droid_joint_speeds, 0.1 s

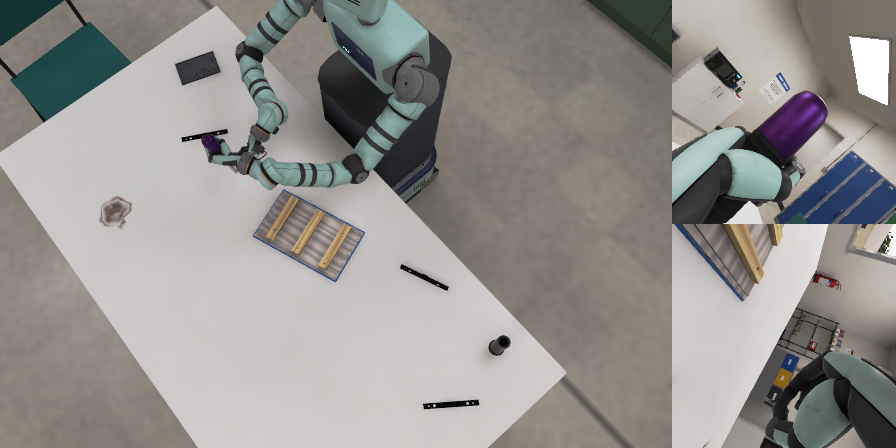R joints 57 25 -53 104 19 -88 21, 589 -28 165, 75 -45 -49, 52 85 2, 0, tips 15 34 90, 16 43 92, 6 36 58. L joints 60 13 -6 80 99 -50 62, 625 -26 400, -17 -97 18, -98 17 -3, 0, tips 30 -51 88, 16 -29 65, 4 -26 63. Torso joints 219. Base. Camera 833 875 1909, -19 -29 -94, -76 65 -5

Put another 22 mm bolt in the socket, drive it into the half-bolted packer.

[0.25, -0.16, -0.14, -0.29, -0.07, 0.26, -0.22, 1.00, 0.000, 0.000, 0.000, 0.000, 0.000, 0.000, 0.000, 0.000, 0.000, 0.15, -0.07, -0.17, 0.00, -0.58, 0.22, 0.45, 1.00, 0.000, 0.000, 0.000, 0.000, 0.000, 0.000, 0.000, 0.000, 0.000, 0.000, 0.000, 0.000, 0.00]
